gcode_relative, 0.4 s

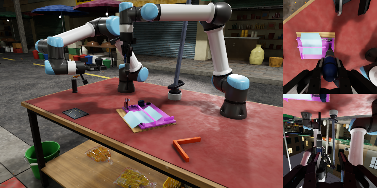R 487 -238 280, -87 49 -7, -49 -87 -5, 48. L 394 -126 326, 0 0 -100, -50 -87 1, 29. Camera 1262 601 482, -77 -56 -31, -58 81 0

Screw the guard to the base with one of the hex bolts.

T1 G91 G1 X42.0 Y-30.8 Z-37.3 A3.6 B-26.5 C5.1 S48.3
T2 G91 G1 X5.3 Y16.6 Z-0.8 A0.0 B0.0 C0.0 S0.0
